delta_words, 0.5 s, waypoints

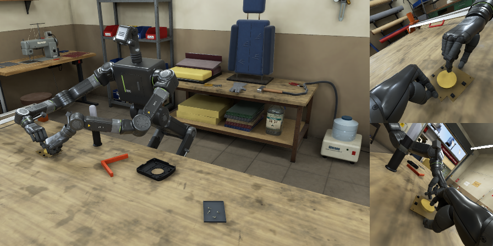R -728 706 1411, 37 87 -33, 65 -49 -58, 24, tips 15 20 125, 15 74 125, 6 44 74, -10 40 66, -21 39 60. L -660 718 1344, -23 95 20, 86 10 50, 0, tips 13 -50 115, 22 -24 111, 6 -45 63, -10 -43 56, -22 -42 51. Base. Camera 734, -1 39 92, 100 2 0

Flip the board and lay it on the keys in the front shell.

R right 11 down 2 near 9 tipaway 0 open 2t499498500i500500500m500500500r500500500l500500500 L right 1 away 1t502519507i497488508m500500499r500499499l500500500 B500500500
